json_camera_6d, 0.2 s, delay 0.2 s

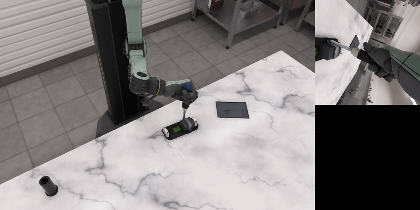R 168 8 1090, 73 67 -13, 61 -57 54, 0, tips 79 114 95, 28 38 84, 7 37 70, -16 38 60. Camera 996, 0 -65 -76
{"arm": {"position": [0.168, 0.008, 1.090], "rotation": [-0.291, 0.477, 0.829, 0.614, -0.572, 0.544], "gripper": 0.000, "thumb": [0.079, 0.114, 0.095], "index": [0.028, 0.038, 0.084], "middle": [0.007, 0.037, 0.070], "ring": [-0.016, 0.038, 0.060]}}

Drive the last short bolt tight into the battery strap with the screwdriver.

{"arm": {"position": [0.167, 0.002, 1.087], "rotation": [-0.296, 0.472, 0.831, 0.613, -0.573, 0.544], "gripper": 0.000, "thumb": [0.079, 0.114, 0.096], "index": [0.028, 0.038, 0.079], "middle": [0.006, 0.040, 0.069], "ring": [-0.016, 0.041, 0.058]}}
